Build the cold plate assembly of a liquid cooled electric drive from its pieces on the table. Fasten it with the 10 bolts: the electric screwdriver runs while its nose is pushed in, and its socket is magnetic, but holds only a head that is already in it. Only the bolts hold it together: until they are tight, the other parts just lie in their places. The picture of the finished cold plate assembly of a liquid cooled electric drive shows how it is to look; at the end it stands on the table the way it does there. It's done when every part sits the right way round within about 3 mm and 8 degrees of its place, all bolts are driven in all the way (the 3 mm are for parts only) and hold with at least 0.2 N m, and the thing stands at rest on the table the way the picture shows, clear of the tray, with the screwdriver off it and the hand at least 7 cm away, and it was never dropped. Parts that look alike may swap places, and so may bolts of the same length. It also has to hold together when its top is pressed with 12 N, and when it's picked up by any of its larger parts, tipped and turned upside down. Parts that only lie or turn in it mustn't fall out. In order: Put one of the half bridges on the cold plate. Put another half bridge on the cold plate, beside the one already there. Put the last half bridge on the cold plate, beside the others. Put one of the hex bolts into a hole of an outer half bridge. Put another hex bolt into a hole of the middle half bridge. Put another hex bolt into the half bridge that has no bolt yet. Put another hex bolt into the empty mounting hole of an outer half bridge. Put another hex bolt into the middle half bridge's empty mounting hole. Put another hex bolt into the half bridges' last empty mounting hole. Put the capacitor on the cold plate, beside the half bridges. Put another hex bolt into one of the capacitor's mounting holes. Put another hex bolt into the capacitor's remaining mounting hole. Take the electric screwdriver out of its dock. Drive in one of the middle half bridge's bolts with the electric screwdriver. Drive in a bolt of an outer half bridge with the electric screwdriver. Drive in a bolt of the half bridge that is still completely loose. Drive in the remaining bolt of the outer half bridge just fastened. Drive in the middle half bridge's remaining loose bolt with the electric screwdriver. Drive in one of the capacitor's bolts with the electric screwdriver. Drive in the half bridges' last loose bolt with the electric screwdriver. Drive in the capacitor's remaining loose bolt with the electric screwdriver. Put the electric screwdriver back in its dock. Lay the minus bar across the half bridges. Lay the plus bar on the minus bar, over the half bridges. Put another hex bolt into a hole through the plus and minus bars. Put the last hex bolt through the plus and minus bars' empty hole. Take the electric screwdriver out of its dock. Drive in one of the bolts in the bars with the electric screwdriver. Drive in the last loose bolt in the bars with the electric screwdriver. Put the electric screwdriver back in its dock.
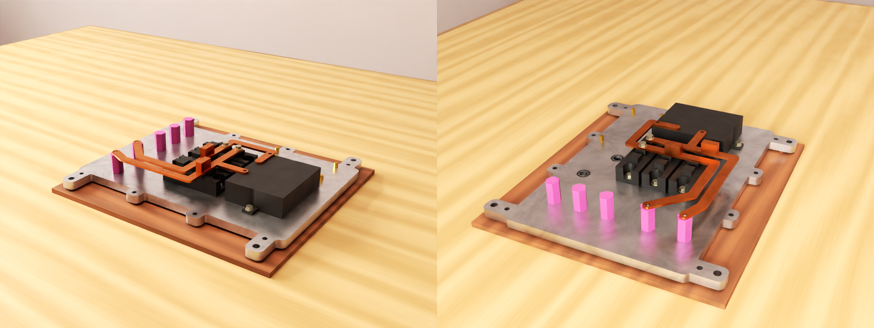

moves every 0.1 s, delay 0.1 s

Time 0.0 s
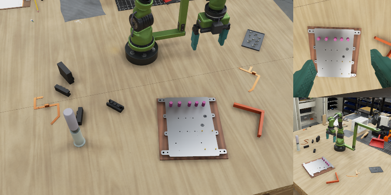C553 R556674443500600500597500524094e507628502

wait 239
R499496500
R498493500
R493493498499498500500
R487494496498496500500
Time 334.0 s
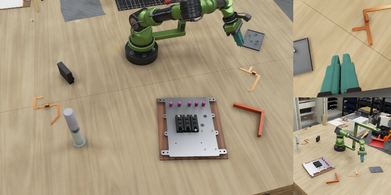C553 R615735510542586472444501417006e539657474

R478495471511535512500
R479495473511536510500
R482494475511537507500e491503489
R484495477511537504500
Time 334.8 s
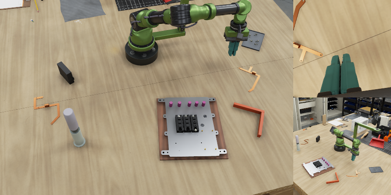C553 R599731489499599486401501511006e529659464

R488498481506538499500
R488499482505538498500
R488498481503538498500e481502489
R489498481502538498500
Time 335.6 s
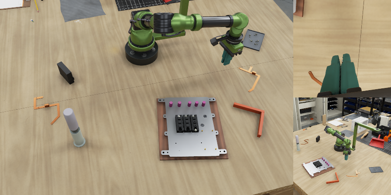C553 R589729473499600499470500595006e513660455

R490499481500539499500e485499497
R491499481500538499500
R491500482500538499500
R490500481500539499500e488499499
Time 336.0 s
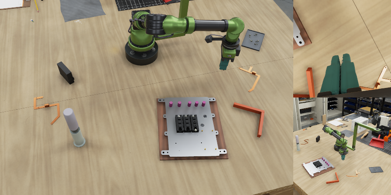C553 R585728465501600500527500596006e507659455

R490500481500539500500
R490499481499539500500e489499499
R490499481499539499500
R489500481499539499500
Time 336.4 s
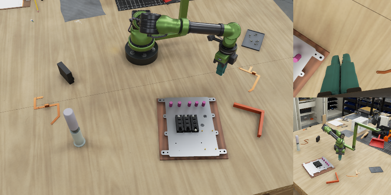C553 R581728458501600498570501571006e503659454

R489501481498539499500e490497501
R489500481498539499500
R489501482498539500500
R489501482498539500500e495497502
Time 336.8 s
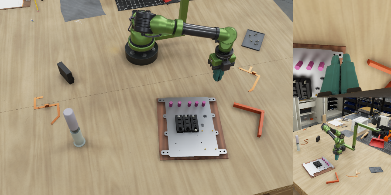C553 R576728449501600495598500520006e499658455

R489501481498539500500
R488501480498539500500
R489502481498539501500e500499501
R489502481498539502500
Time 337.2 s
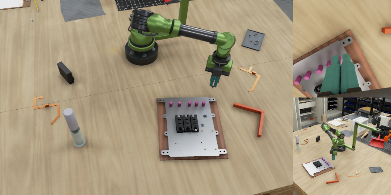C553 R570729440497600493590500456006e497656456

R489502481498539502500e503502499
R488502481497538502500
R488503481498538503500
R488502481499539503500e504504497
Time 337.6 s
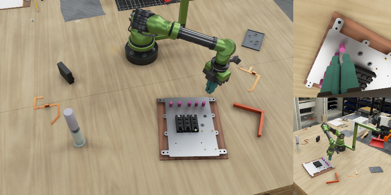C553 R565730432489599493551500414006e499656456

R487503481499539503500
R487504481499538503500
R487504481500538503500
R486504480500539503500e502510493
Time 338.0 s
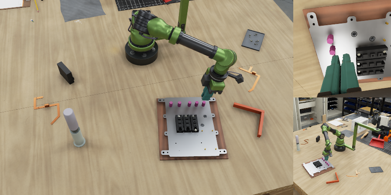C553 R561731425483599500503500400006e500658454

R487504479501539503500
R488504479501538503500
R488505479502538503500
R486507478502538503500e500517491
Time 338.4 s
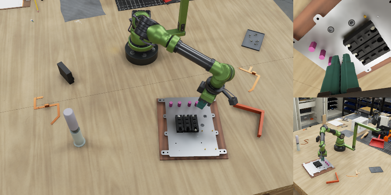C553 R555733416482598511447500415006e501663452

R485508475502538502500
R486509473502538501500
R488510476502532501500
R490511480502526501500
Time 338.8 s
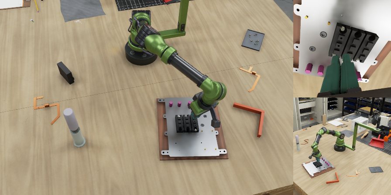C553 R548736404490596525407500463006e502672447

R492513484502521501500e510508498
R493515486502517500500e519500503
R494514487500513500500e520498504
R496513491499508500500e513500502
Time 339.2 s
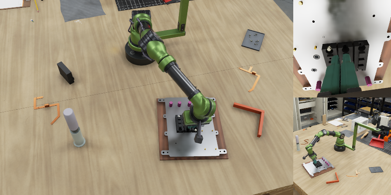C553 R545741399497595530401500490006e506674446

R498512497
R499509500e504501501
R499505500500500500500
hold
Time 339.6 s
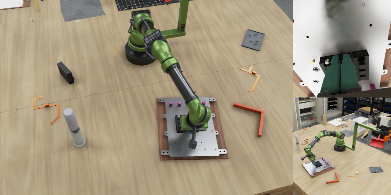C553 R544747396499596529400500497006e510674447

hold
R500500500
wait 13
R500501500
R499501501
R499502501
R499502500
